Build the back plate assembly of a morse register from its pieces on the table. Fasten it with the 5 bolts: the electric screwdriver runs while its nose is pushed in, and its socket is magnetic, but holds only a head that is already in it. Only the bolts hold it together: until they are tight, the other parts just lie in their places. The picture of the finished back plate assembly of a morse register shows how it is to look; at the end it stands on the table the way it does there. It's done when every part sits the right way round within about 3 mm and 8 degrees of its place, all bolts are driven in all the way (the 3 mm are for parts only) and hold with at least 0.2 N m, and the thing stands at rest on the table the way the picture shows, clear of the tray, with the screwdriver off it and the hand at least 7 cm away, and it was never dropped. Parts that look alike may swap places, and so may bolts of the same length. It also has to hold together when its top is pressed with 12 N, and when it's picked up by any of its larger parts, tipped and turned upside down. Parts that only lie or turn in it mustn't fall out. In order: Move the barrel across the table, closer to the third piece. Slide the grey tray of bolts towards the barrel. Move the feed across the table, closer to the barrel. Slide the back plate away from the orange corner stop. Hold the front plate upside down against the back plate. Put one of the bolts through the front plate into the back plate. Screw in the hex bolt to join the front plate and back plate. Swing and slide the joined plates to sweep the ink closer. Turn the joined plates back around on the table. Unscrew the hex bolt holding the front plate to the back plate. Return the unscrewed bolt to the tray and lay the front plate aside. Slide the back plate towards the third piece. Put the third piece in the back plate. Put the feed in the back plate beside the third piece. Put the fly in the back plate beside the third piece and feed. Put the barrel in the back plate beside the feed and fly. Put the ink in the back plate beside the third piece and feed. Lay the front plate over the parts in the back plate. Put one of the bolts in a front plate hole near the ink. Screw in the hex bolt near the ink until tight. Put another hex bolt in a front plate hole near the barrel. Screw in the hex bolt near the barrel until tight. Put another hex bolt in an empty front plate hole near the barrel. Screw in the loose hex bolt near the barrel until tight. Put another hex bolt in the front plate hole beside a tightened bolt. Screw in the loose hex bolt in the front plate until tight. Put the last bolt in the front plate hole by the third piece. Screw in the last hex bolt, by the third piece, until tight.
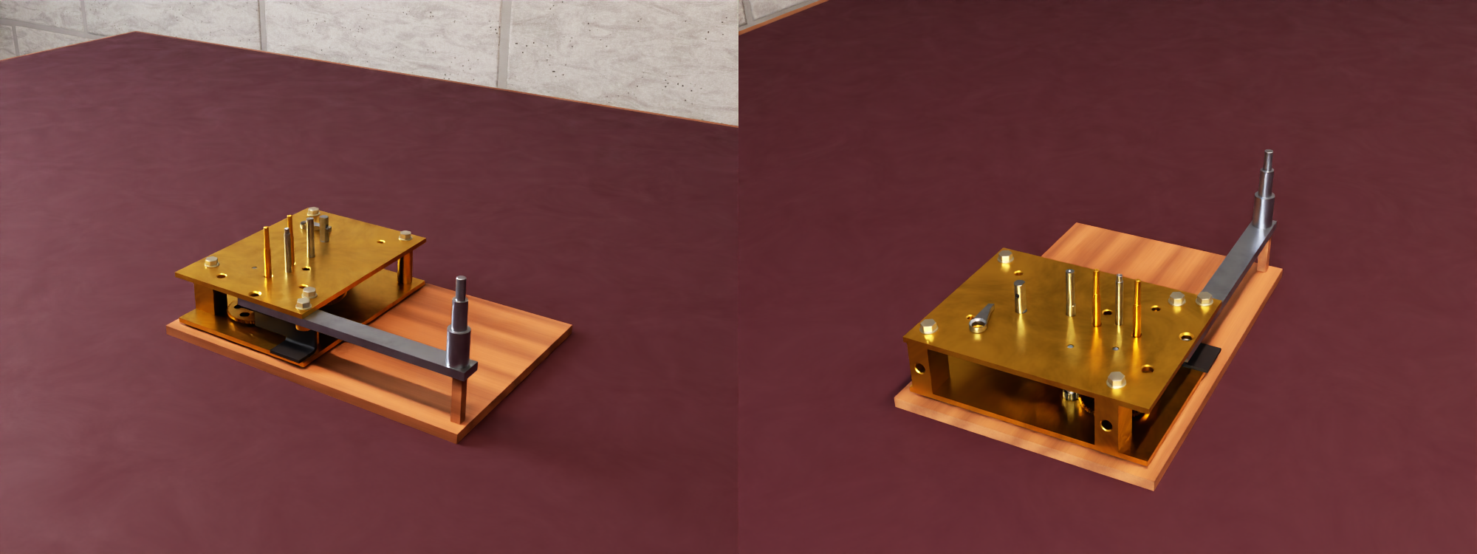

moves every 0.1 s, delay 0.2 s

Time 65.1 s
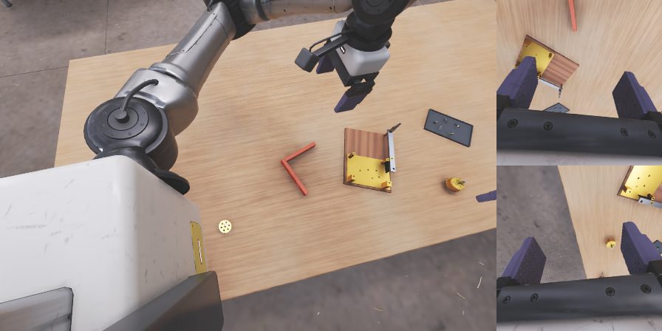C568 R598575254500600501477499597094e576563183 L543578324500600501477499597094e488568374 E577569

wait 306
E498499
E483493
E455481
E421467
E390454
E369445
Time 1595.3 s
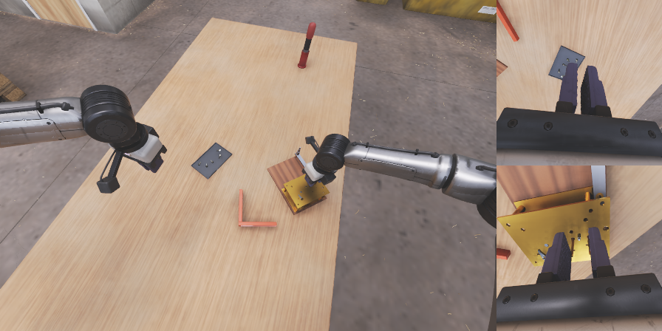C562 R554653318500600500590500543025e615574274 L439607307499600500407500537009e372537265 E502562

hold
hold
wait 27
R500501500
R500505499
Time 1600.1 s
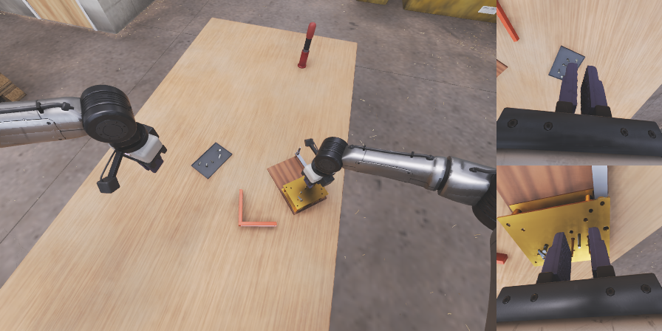C562 R555656318500600500590500543025e614576274 L439607307499600500407500537009e372537265 E502562

hold
R501500500 L500501500
R501502500 L500503500
R500502500 L500504500
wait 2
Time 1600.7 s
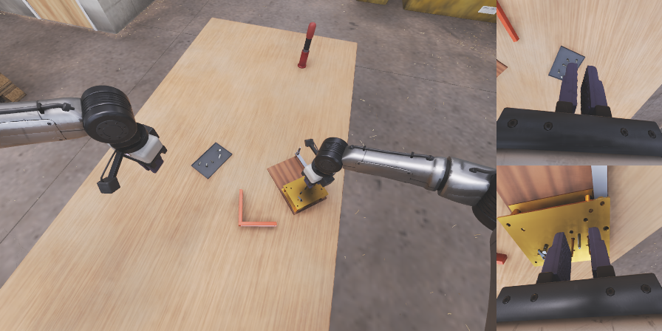C562 R555657318500600500590500543025e614576274 L439607307499600500407500537009e372538265 E502562

hold
hold
hold
hold
hold
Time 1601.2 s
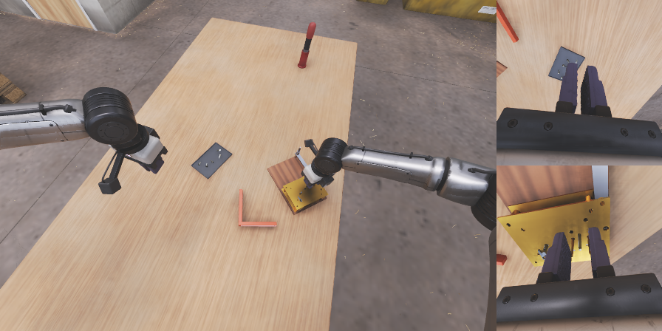C562 R555657318500600500590500543025e614577274 L439608307499600500407500537009e372538265 E502562

hold
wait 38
R499499500
hold
hold
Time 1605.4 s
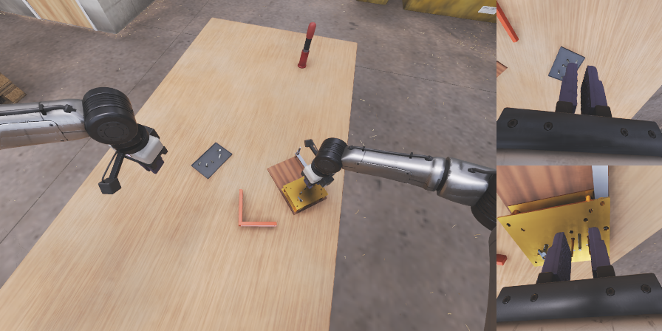C562 R555657318500600500590500543025e614577274 L439608307499600500407500537009e372538265 E502562

hold
hold
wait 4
R500499501
hold
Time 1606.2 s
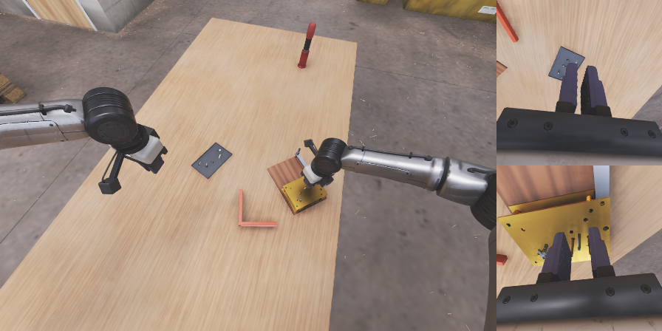C562 R554657318500600500590500543025e614577274 L439608307499600500407500537009e372538265 E502562

R500500501
hold
hold
hold
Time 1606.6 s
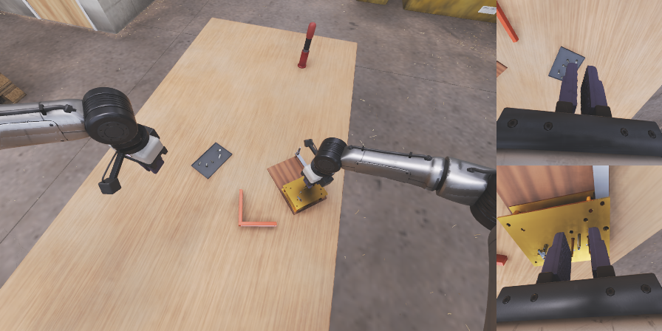C562 R554657318500600500590500543025e614577275 L439608307499600500407500537009e372538265 E502562

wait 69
R500500500500500500514
R500500500500500500503
hold
hold
hold
hold
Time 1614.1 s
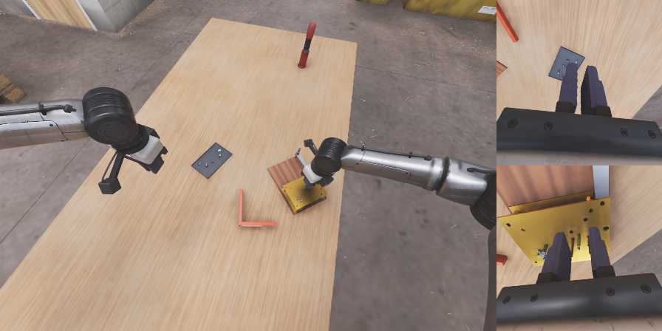C562 R554657318500600500590500543025e614577274 L439608307499600500407500537009e372538265 E502562

hold
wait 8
R500499500 L500498500
R500497500 L501496500
R500496500 L500496500
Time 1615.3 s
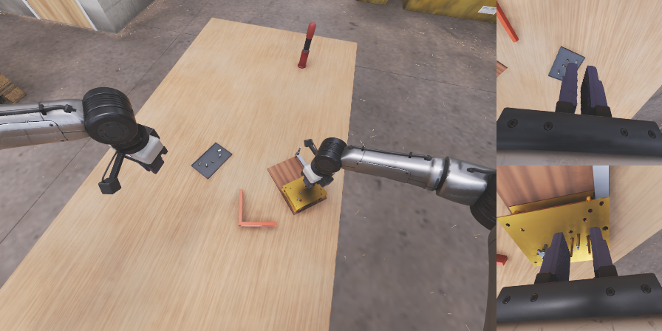C562 R554657318500600500590500543028e614577274 L439608307499600500407500537009e372538265 E502562

L500498500
hold
hold
hold
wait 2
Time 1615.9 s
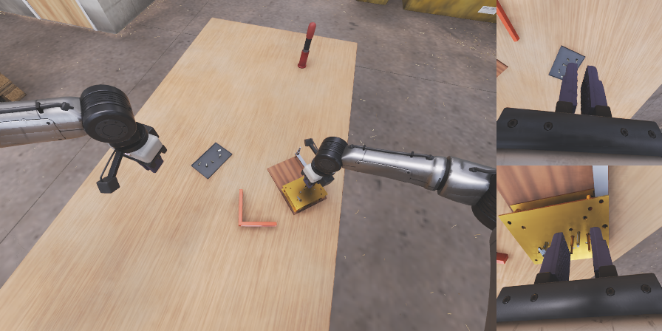C562 R554656318500600500590500543028e614576274 L439607307499600500407500537009e372537265 E502562

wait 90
R500498500
R500493500
R499487501
R497483506
R494479512500500500532
R491474518
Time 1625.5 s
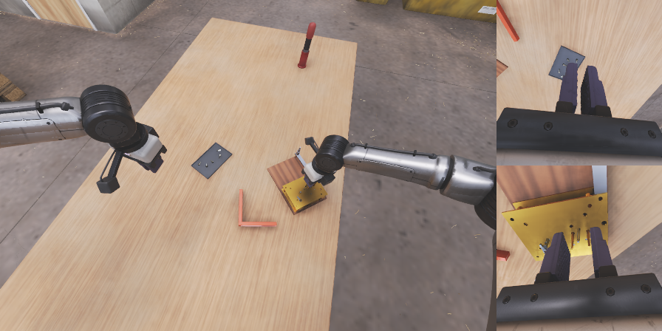C562 R554653318500600500590500543028e615575274 L439607307499600500407500537009e372537265 E502562

R489469523
R489468525
R490470523
R493477517e488487508
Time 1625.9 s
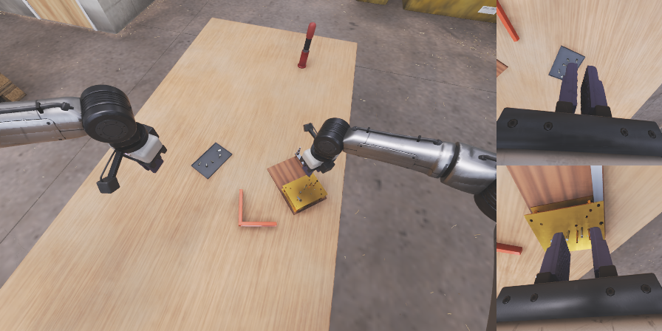C562 R551643325500600500590500543029e611570277 L439607307499600500407500537009e372537265 E502562

R495484512 Le500500500
R498493506e495495503
Le500504499
Re500496500
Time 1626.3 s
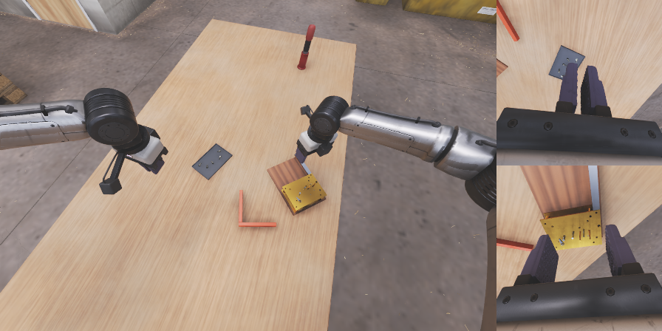C562 R547633333500600500590500543060e607567281 L439608307499600500407499537009e372538265 E502562

hold
hold
hold
R500500500
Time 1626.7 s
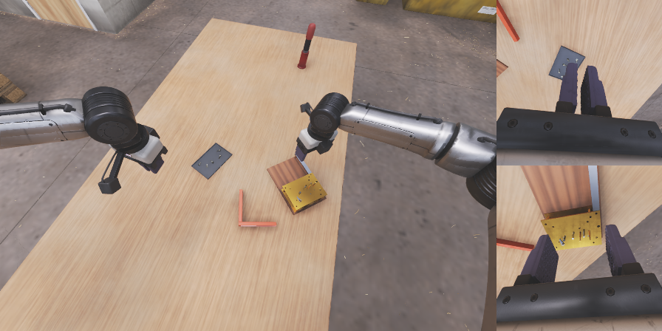C562 R547633334500600500590500543060e606566281 L439608307499600500407500537009e372538266 E502562

hold
hold
hold
hold
hold
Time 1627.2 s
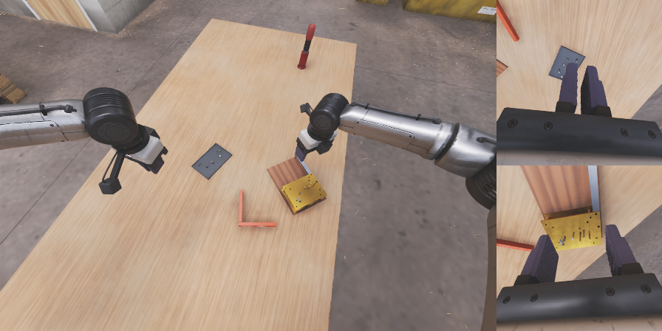C562 R547633334500600500590500543060e606566281 L439608307499600500407500537009e372538266 E502562

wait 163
R501498498 L500501501499501500523
R503494493 L502504503498505502500
R507488488 L504509506496511504500
R511482481 L506513509494517506500
R514477475 L507517510492521507500
R516475471 L508519511491524508500
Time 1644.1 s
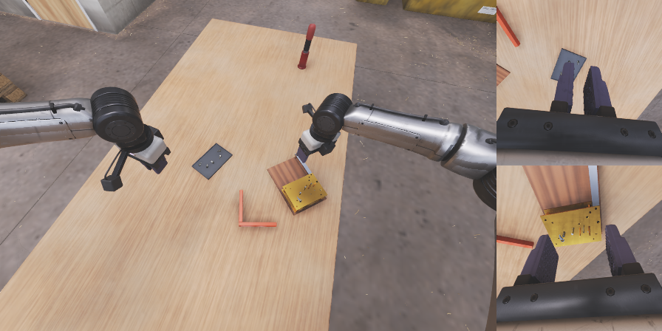C562 R549631331500600500590500543060e609565279 L439610308497600497410498544020e375538268 E502562

R517473469 L508520512490525509500e532505526
R518470468 L508520513490525510500
R517469468e523484474 L507519514492526510500
R515473471 L507519514493526511500
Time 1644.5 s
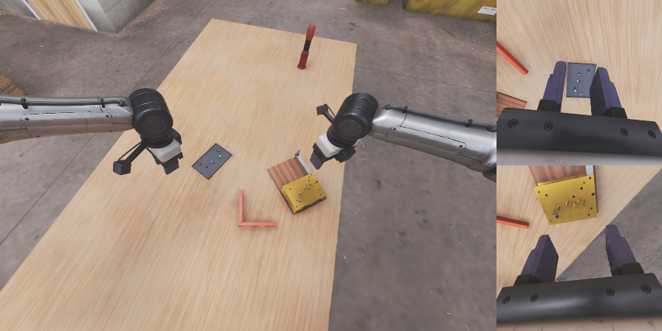C562 R555620319500600500590499543060e619560270 L442618313482598487431497572032e386541279 E502562

R513479476 L507519515495525512500e530515520
R509484484 L507518517497525513500
R505490490 L507519517498526513500
R502496495 L507520517498526513500
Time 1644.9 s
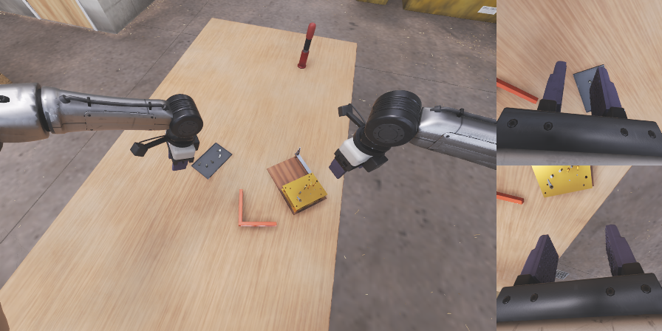C562 R562608307500600500590499543060e628554260 L445626319461591487463498593032e400546289 E502562

L507519517498526513500e525520511
L507519517500526513500
L508519518502526513500e521520507
L509519519504526512500e517522505
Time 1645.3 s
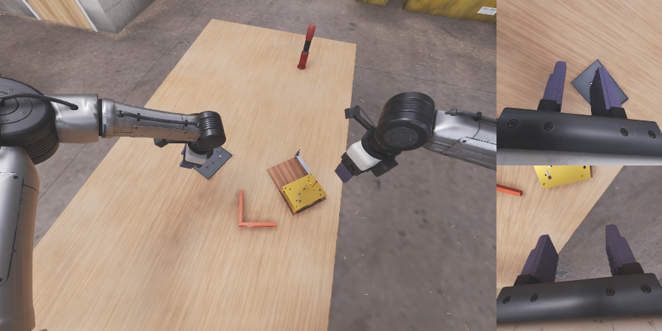C562 R563607304500600500590500543060e630553258 L448635326442582502501498600032e413553295 E502562

L510519519506525512500e515522504
L510517519507526512500e512522503
Re500496501 L511517519507526511500e508525502
L511520517506524511500e503530500
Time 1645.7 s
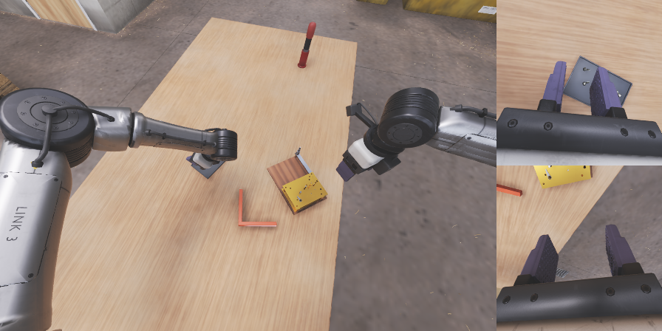C562 R563604304500600500590500543060e630552258 L451641334434569529539498592032e421560297 E502562

L511520517506520509500e504529499
L510527515504514506500e506533498
L508528512502507502500e506533496
Re500501500 L506524510
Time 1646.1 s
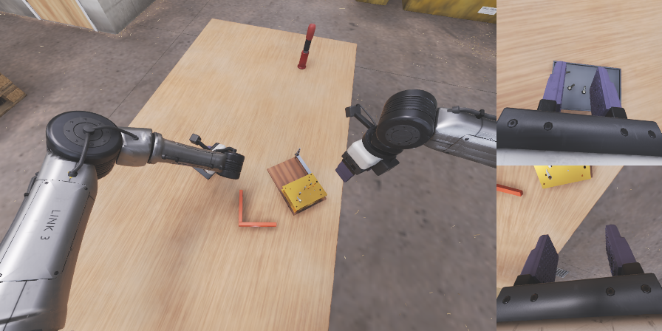C562 R563606304500600500590500543060e630552258 L456650342439555557568499573032e424573298 E502562

L504517508
L502509504500500500500
hold
hold
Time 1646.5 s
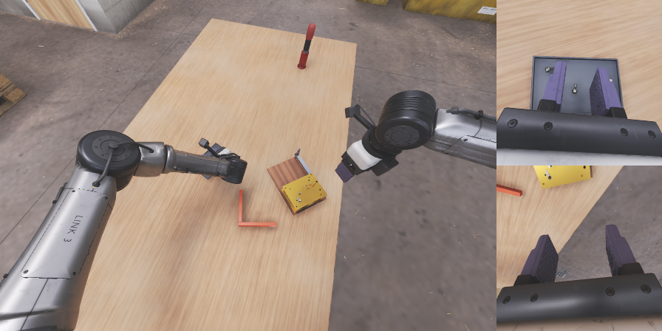C562 R563606304500600500590500543060e630553258 L459660347441553562572500569032e427584296 E502562

hold
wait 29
L500500500500500500481
L500505500500502500500
L500511500500504500500e497509497
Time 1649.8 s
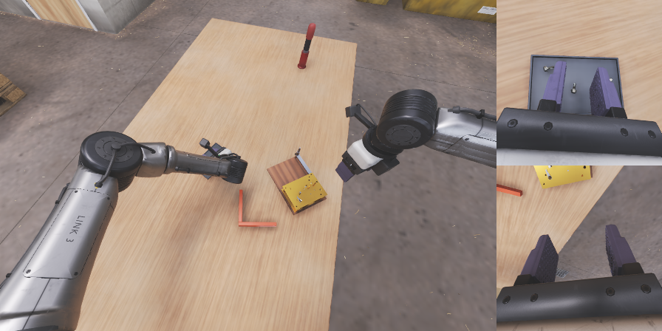C562 R563605304500600500590500543060e630553258 L459661347441553562572500569032e428584296 E502562

L499514500500504500500
L499513500500503500500e495514496
L500511501500502500500
L499509501
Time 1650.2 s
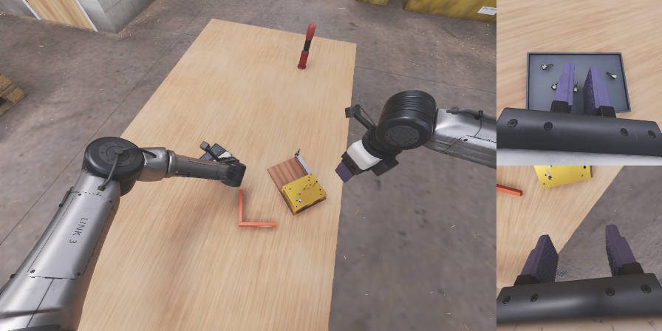C562 R563606304500600500590500543060e630553258 L459666347444553564576500566013e427588296 E502562

L500506501
L500503500
hold
hold
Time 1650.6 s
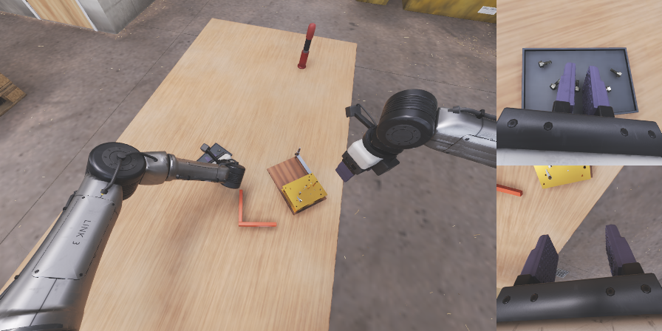C562 R563605304500600500590500543060e630553258 L458668348445553565576500565013e427591295 E502562

hold
hold
hold
L501500500
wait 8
L500501500
L501503500
L501504500
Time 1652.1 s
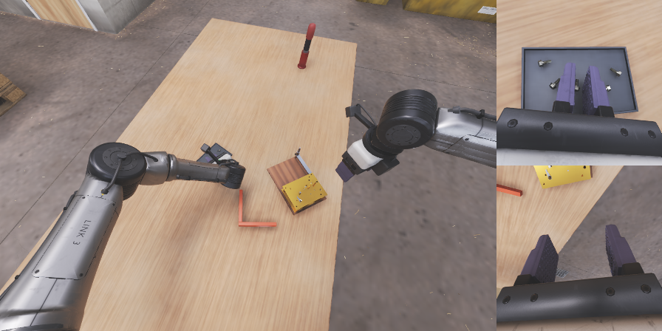C562 R563605304500600500590500543060e630553258 L459668348445553565576500565013e427591295 E502562

L500503500
L500503500
L500503500
L500500500
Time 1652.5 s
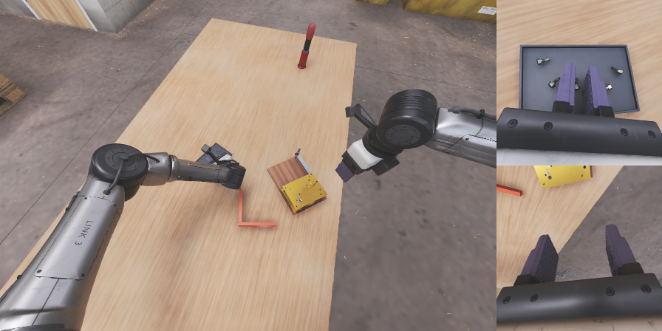C562 R563605304500600500590500543060e630553258 L459670348445553565576500565013e427592294 E502562

L500500498
hold
L500500500
hold
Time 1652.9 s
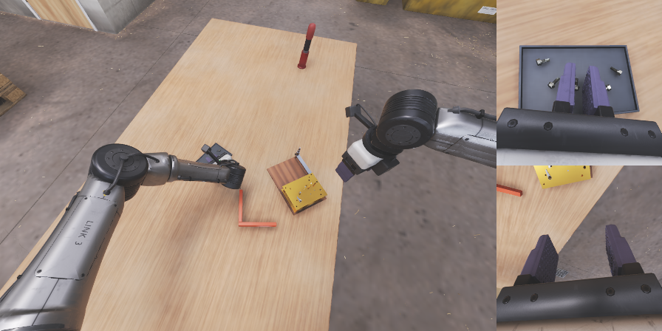C562 R563605304500600500590500543060e630553258 L459669348445553565576500565013e427592294 E502562

hold
hold
hold
L500500500500500500487
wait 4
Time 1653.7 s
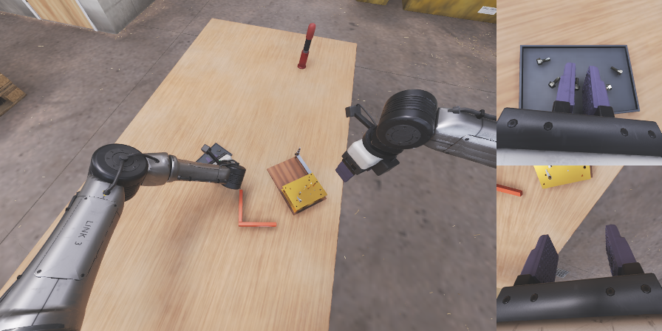C562 R563605304500600500590500543060e630553258 L459670348445553565576500565010e427592294 E502562

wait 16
L501495500
L501487500
L501477501
L500469501
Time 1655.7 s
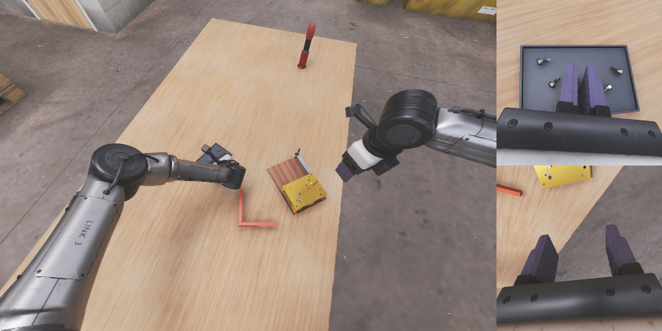C562 R563605304500600500590500543060e630553258 L459669348445553565576500565008e427592295 E502562

L499462500
L499458500
L500460501e490472503
L500466501500500500500
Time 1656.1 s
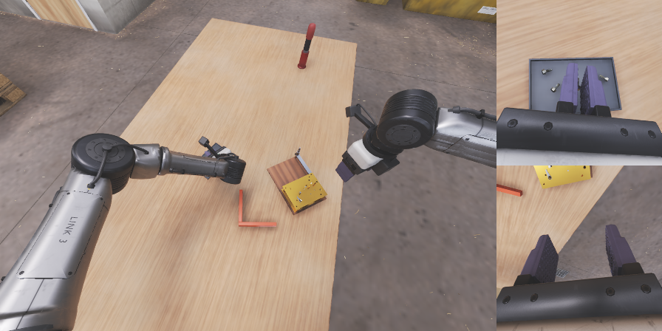C562 R563605304500600500590500543060e630553258 L459656348445553565576500565008e423584296 E502562

L500474501
L499482500
L500491500
L500497500
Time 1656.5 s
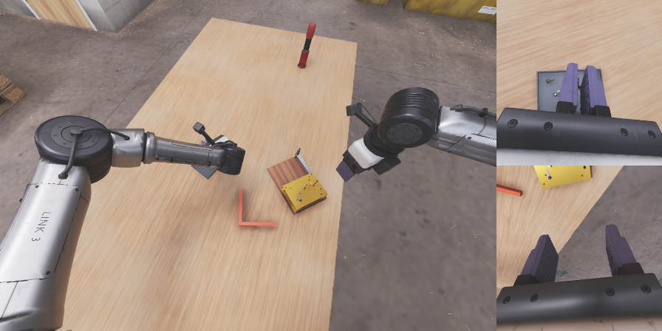C562 R563604304500600500590500543060e630552258 L459641348445553565577500564008e419573297 E502562

hold
hold
hold
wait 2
B500500494
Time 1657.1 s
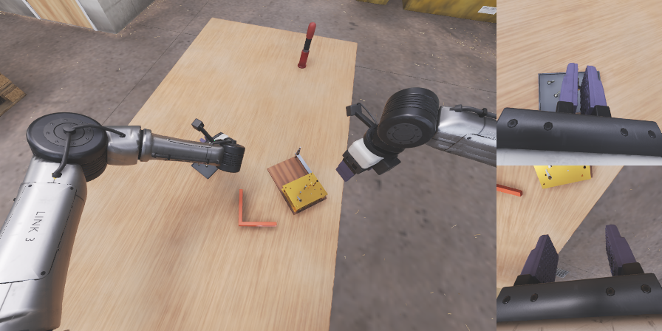C562 R563605304500600500590500543060e630552258 L459638348445553565576500564008e419571297 E502562

B500500482
B500500466
B500500451
B500500439
B500500432
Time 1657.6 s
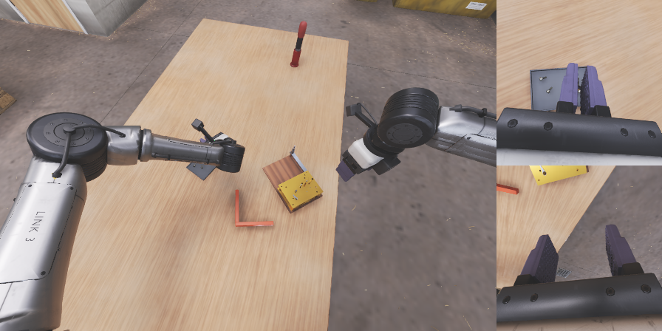C562 R563605304500600500590500543060e630552258 L459638348445553565576500564008e419571297 E502562

B500500430
B500500431
B500500437
B500500447
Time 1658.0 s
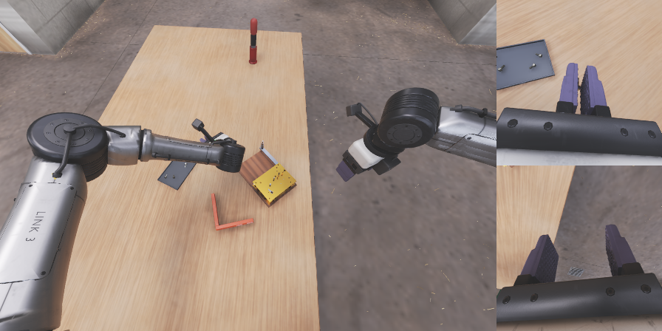C562 R563604304500600500590500543060e630552258 L459638348445553565576500565008e419571297 E502562

B500500460
B500500475
hold
hold
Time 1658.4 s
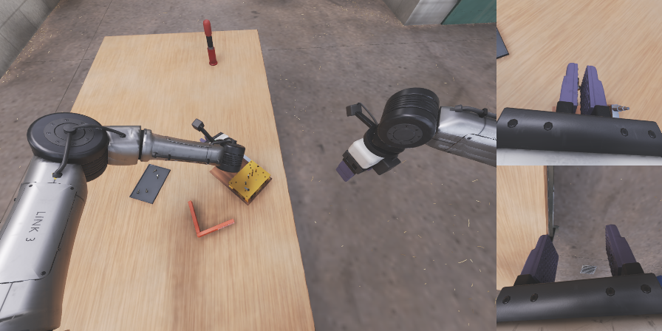C562 R563604304500600500590500543060e630552258 L459638348445553565576500565008e418571297 E502562

hold
hold
hold
hold
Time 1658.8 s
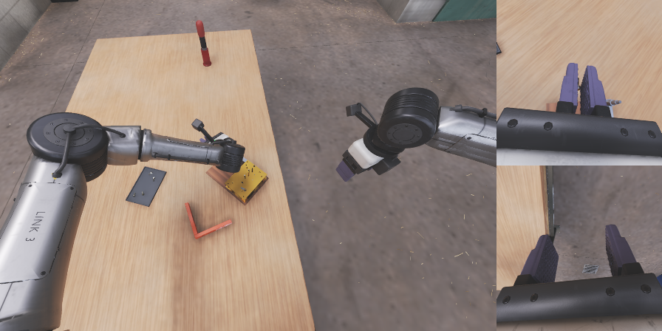C562 R563605304500600500590500543060e630552258 L459638348445553565576500564008e419571297 E502562

hold
hold
hold
hold
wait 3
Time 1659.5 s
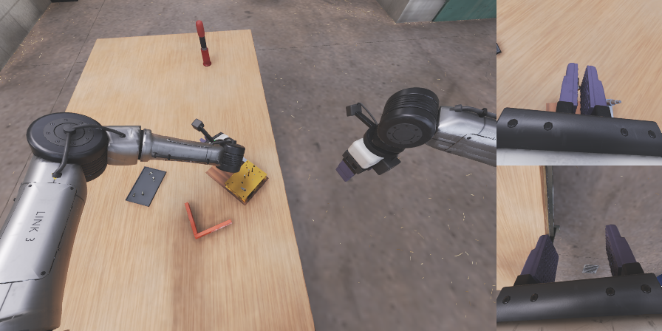C562 R563605304500600500590500543060e630552258 L459638348445553565576500564008e419571297 E502562

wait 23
L502501499498499498500
L504501499495498495500
L508502498491496491500
L513503497487495487500
L516504496484493484500
